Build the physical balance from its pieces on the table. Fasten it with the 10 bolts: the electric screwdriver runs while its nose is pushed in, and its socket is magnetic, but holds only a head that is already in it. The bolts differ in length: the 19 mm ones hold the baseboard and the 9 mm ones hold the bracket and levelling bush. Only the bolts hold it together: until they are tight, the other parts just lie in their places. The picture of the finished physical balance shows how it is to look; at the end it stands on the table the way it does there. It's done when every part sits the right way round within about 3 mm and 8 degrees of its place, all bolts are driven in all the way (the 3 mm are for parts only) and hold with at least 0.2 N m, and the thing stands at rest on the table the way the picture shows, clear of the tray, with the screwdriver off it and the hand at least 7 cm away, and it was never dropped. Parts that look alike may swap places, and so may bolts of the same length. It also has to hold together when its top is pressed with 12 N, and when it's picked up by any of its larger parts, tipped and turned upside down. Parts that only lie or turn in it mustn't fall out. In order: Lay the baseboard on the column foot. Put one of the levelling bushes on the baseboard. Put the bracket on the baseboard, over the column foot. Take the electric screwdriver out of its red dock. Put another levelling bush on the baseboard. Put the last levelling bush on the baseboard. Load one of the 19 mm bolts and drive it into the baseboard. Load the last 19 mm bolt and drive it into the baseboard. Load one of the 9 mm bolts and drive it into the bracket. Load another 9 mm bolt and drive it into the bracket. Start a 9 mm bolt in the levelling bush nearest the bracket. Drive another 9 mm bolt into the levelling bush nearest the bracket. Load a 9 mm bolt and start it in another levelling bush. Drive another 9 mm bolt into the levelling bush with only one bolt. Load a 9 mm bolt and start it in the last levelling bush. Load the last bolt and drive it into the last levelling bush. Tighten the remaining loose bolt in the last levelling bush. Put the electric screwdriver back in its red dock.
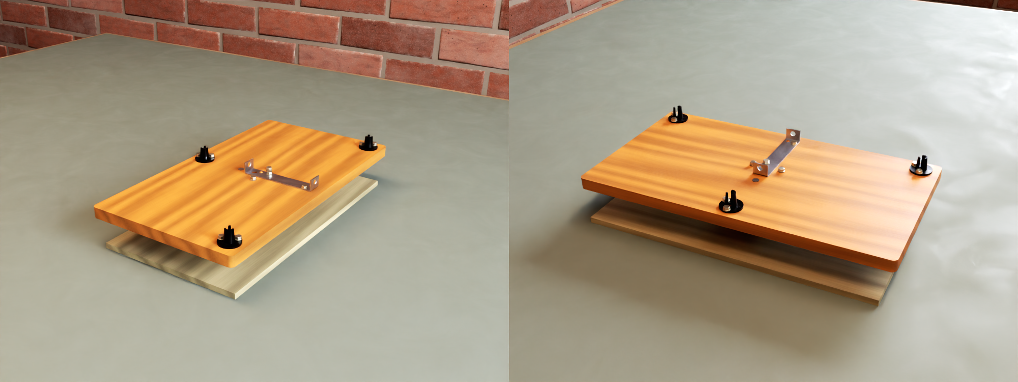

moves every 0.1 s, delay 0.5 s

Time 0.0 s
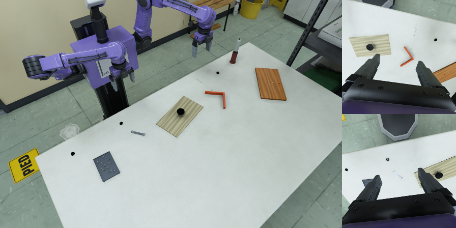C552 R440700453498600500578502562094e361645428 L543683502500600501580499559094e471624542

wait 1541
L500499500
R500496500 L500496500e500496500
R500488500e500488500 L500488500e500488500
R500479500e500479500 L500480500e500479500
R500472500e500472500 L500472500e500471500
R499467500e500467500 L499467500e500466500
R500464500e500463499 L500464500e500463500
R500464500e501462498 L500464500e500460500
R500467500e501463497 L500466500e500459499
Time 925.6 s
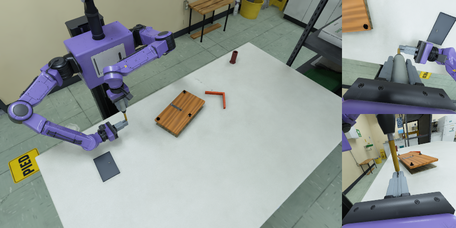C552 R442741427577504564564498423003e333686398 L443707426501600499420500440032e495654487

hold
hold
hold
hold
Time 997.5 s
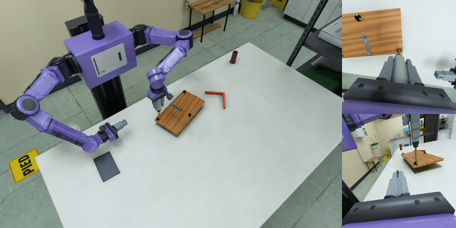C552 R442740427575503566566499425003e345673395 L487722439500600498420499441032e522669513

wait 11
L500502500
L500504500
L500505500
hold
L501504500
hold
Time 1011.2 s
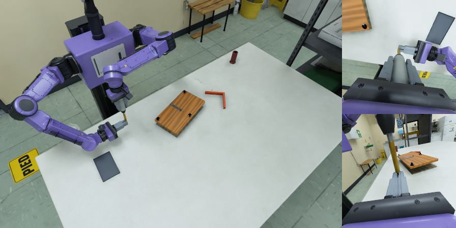C552 R442741427577503564564499423003e343674395 L442706426500600497420499440032e496654487

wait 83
Re496504501
R500499501e489511502
Re484517504 Le501503499
Re482518505
R500500500e483519505 Le501504499
hold
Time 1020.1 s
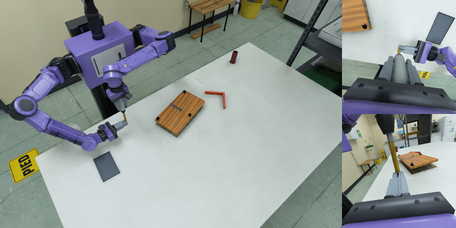C552 R442740427577503564564499423003e343674395 L442706426501600497420499440032e496653487

hold
hold
hold
hold
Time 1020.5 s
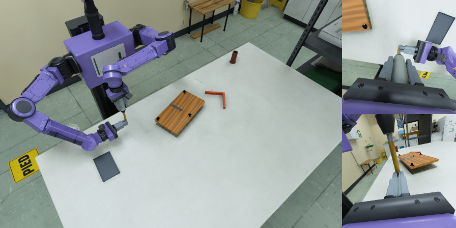C552 R442741427577503564564499423003e337680397 L442707426501600498420499440032e496655487

hold
hold
hold
hold
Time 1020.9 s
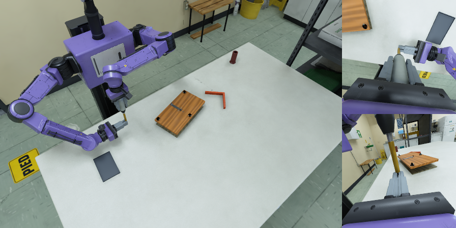C552 R442740427577503564564499423003e336681397 L442706426501600497420499440032e496654487

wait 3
R500500500500500499514
R500500500500500499507
R500500501500500500497 L501500500
R500500500
R500500500500500500497
hold
hold
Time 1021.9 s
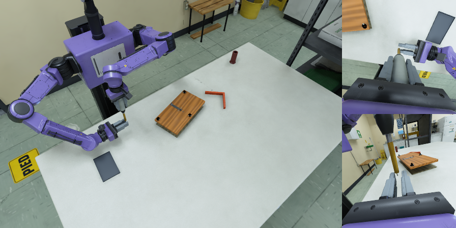C552 R442740427577503564564499423017e336681397 L442706426500600498420499440032e496654487

R500499500
R496500497 L500496501
R489500492 L501489501
R483500485498500503540 L507487503
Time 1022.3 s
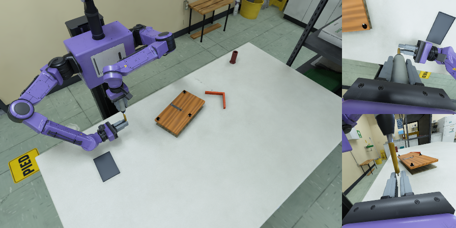C552 R442740427577503564564499423011e336681397 L442707426501600498420499440032e496655487

R480497481494500508540e477490509 L519493507
R480494480490500513539 L532503511
R483490481486500517500 L544510515
R486487482484500520500 L550512517e533514527
R486485481483500521500e481474514 L551513518
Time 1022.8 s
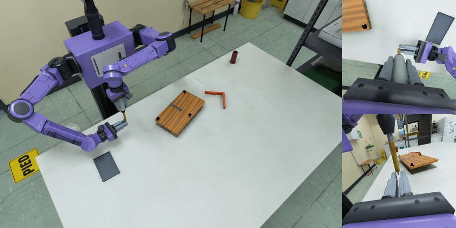C552 R441740426577503564564498423010e335681397 L442706426500600497420499440032e496654487

R485485480483500521500 L549513518
R484485479482499521500 L549513518
R484485479482499522500 L547514517e524516531
R484485479482500522500 L543515516
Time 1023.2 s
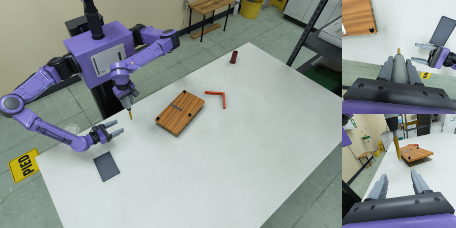C552 R432739418575524562564499423060e324674403 L454706430501600497420499440032e506655495

R484484478483500522500 L534516512
R483483478483500522500 L520516508
R482482478482500522500 L508514503
R482482478482500522500 L501508501
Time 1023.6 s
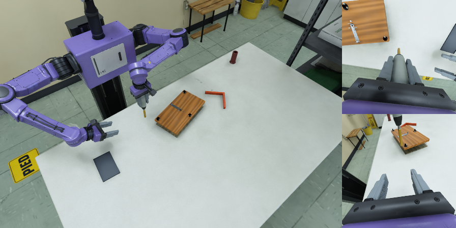C552 R427735411566551555564500423060e320667406 L470710435500600497420499440032e515659504

R481481478482500522500
R482481478483500522500
R482481478483500522500e531461521
R483482478484499521500
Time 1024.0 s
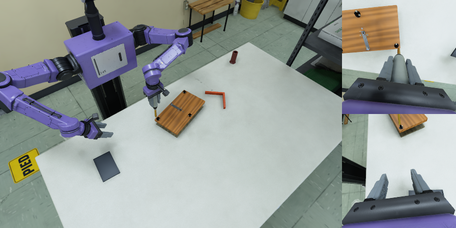C552 R421729403549577541564500423060e323651410 L483717440500600498420499440032e521665512

R485484480486499518500
R488487485489500513500
R492491490493500509500
hold
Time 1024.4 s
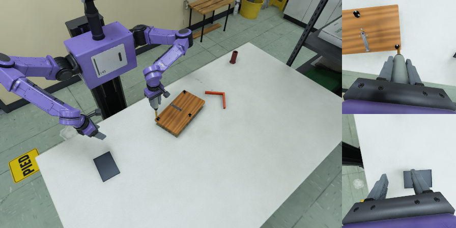C552 R414723394526594522564501423060e333632418 L484719440501600498420499440032e521666513

hold
hold
hold
hold
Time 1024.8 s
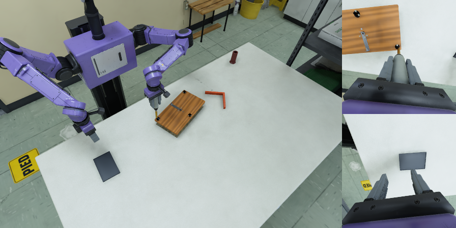C552 R407717386502600503564501423060e344621425 L484719440501600498420499440032e521666513

hold
hold
hold
hold
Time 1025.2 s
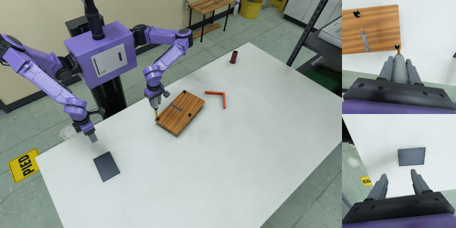C552 R407716385499600502564502423060e345621425 L484719440501600498420499440032e521666513

hold
hold
hold
hold
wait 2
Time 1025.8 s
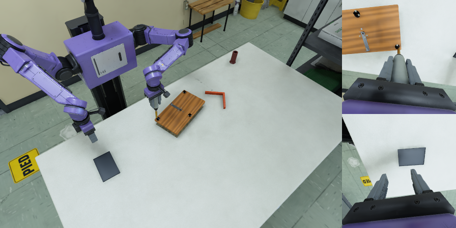C552 R407716385499600502564502423060e345621425 L484719440501600498420499440032e521666513

hold
hold
hold
hold
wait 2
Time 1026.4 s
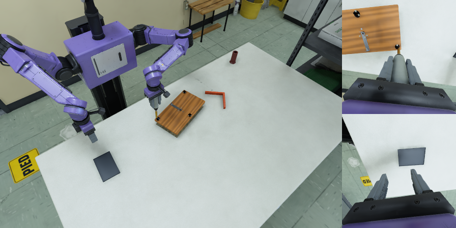C552 R407716385499600502564502423060e345621425 L484719440501600498420499440032e521666513

hold
hold
hold
hold
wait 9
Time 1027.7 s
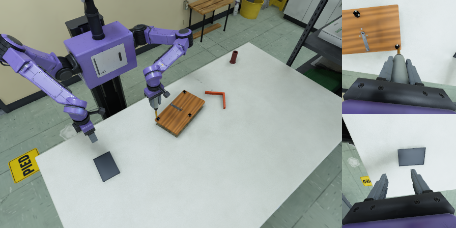C552 R407716385499600502564502423060e345621425 L484719440501600498420499440032e521666513

hold
hold
hold
hold
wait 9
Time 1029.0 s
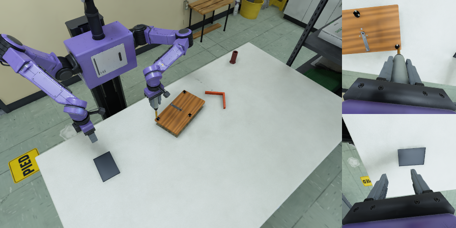C552 R407716385499600502564502423060e345621425 L484719440501600498420499440032e521666513

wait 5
L500499500
L500501499
L500502499
L500503499
L501502499
L501502499
L500502500
L500501500
hold
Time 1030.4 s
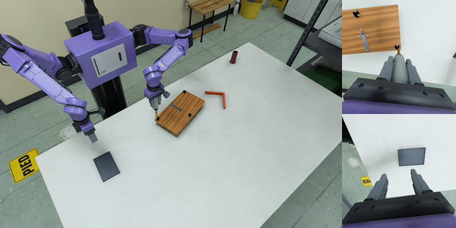C552 R407716385499600502564502423060e345621425 L484720440501600498420499440032e521666512

hold
hold
hold
hold
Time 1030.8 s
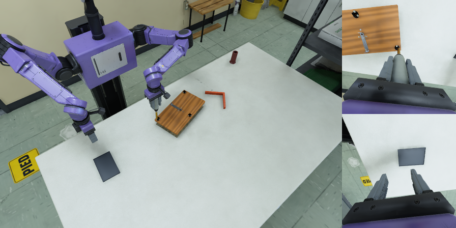C552 R407716385499600502564502423060e345621425 L484721440501600498420499440032e521667512

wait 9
L500500501
L500501501
L499502501
L499501501
L499501501
L500501501
hold
hold
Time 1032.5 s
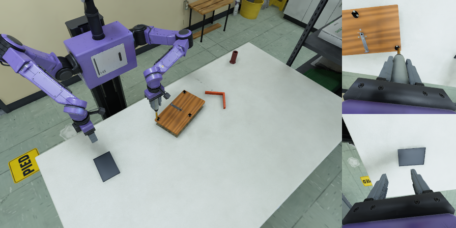C552 R407716385499600502564502423060e345621425 L484721440501600498420499440032e521667512

hold
hold
hold
hold
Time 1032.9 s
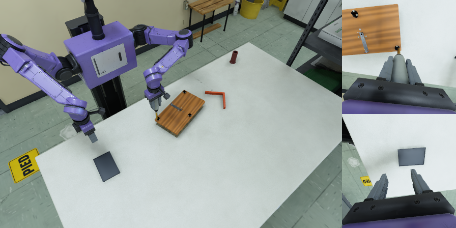C552 R407716385499600502564502423060e345621425 L484722440501600498420499440032e521667512

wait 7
L500501500
L500502500
L500504500
L500505500
L500505500
Le501507499
hold
R500500500
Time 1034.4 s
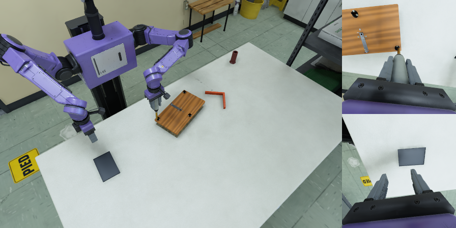C552 R407716385499600502564502423060e345621425 L484722440501600498420499440032e521667512

hold
hold
L500503500
hold
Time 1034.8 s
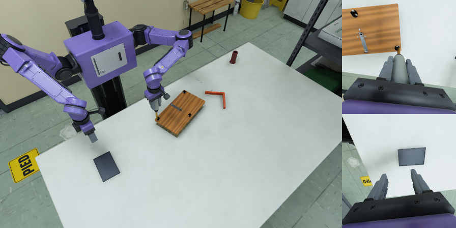C552 R407716385499600502564502423060e345621425 L484722440501600498420499440032e522668512

hold
L500501500
L500499500
L500498500
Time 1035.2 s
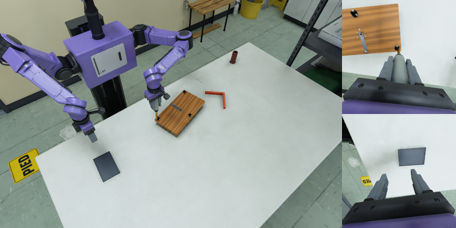C552 R406716385499600502564502423060e345620425 L484723440501600498420499440032e522669512

hold
hold
hold
hold
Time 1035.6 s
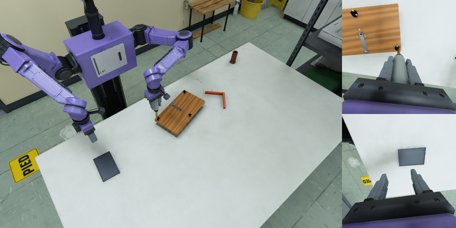C552 R406716385499600502564502423060e345620425 L484722440501600498420499440032e522669512

hold
hold
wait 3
L500502500
L500505500
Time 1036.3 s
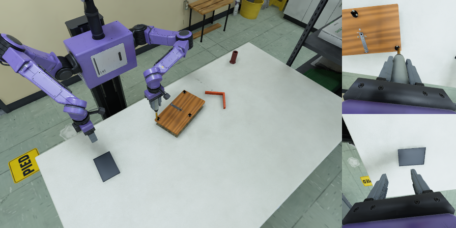C552 R407716385499600502564502423060e345620425 L484722440501600498420499440032e522668512

hold
L500505500
hold
hold
hold
